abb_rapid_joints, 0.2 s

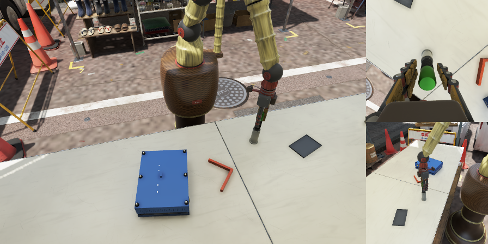R joints -27 26 23 102 0 28 -19, 506 246 161, 1 0 -100, 73 -69 0, 50. Torso joints 297. Base. Camera 1221 -277 961, -70 13 -70, 22 98 -4
MoveAbsJ [-27.3,25.9,23.0,102.2,-0.1,28.5,-19.2], vmax, fine, tool0;
g_MoveTo 49.9;
Set_torso [296.6];
Set_base [0.0,0.0,0.0];

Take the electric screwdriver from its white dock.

MoveAbsJ [-27.2,25.9,23.1,102.3,-0.1,28.5,-19.2], vmax, fine, tool0;
g_MoveTo 9.9;
